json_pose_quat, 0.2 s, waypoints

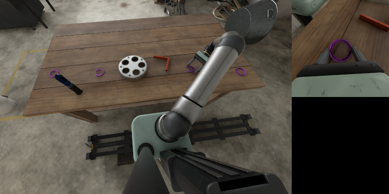R 459 -287 19, -35 69 -63, 89 45 0, 74. Base. Camera -8 142 632, 40 -5 -92, -13 -99 0
{"arm": {"position": [0.459, -0.287, 0.019], "rotation": [0.366, -0.473, -0.770, -0.223], "gripper": 0.074}, "base": [0.000, 0.000, 0.000]}

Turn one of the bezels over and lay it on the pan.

{"arm": {"position": [0.463, -0.278, 0.041], "rotation": [0.347, -0.479, -0.778, -0.210], "gripper": 0.072}}
